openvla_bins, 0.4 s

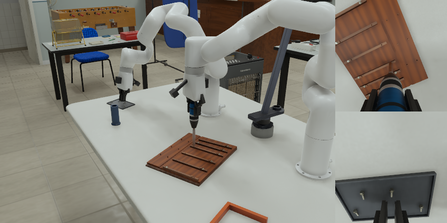R -263 -86 1887, -16 96 24, 65 28 -70, 10. L 106 -13 1294, 2 92 40, -48 -34 81, 37. Camera 688, -3 -92 -39

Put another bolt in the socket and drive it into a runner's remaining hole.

128 128 128 128 128 128 29 129 130 129 128 128 128 79
